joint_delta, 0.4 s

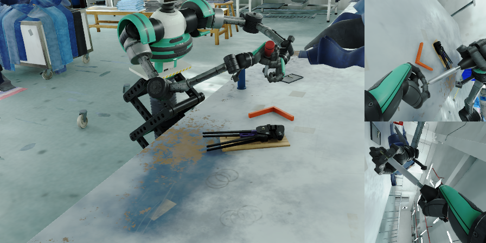R joints 55 12 -32 84 94 -35 -112, 669 77 230, 82 51 -25, -37 81 46, 0, tips 37 65 102, 19 34 73, 5 33 73, -9 28 70, -21 27 69. L joints 81 58 -83 86 144 -50 33, 549 116 121, -39 -91 -13, -78 25 58, 0, tips 18 -41 106, 19 -54 108, 7 -45 63, -10 -43 56, -22 -41 51. Torso joints 175. Base. Camera 1503 -1265 720, -67 61 -43, 70 71 -9

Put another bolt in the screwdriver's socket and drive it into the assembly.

R505504497502495498511500t497508495i502510479m500510482r499512480l498513479 L470465543444506424489500t503484491i504518484m500500501r500500500l500500500 B500500500
